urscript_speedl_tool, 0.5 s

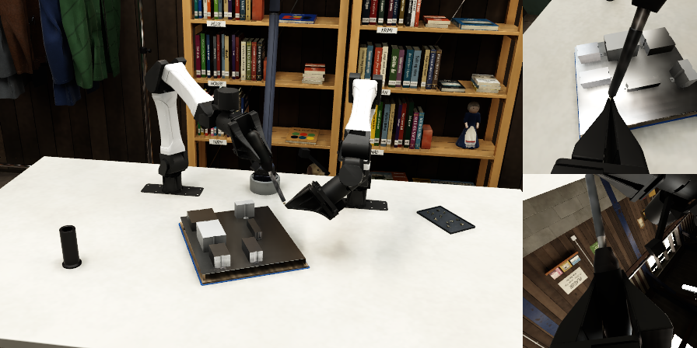R 15 525 1324, 50 0 -86, 83 -29 48, 33. L 84 646 1297, -76 63 -12, 2 21 98, 1. Camera 791, 1 40 92, 100 -2 0

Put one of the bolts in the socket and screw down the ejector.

speedl(in_tool([-0.001, 0.002, -0.001, -0.50, 0.01, -0.26]), a=5) # right
rq_move(178) # right
speedl(in_tool([-0.009, -0.003, 0.003, -0.30, 0.04, 0.35]), a=5) # left
rq_move(255) # left
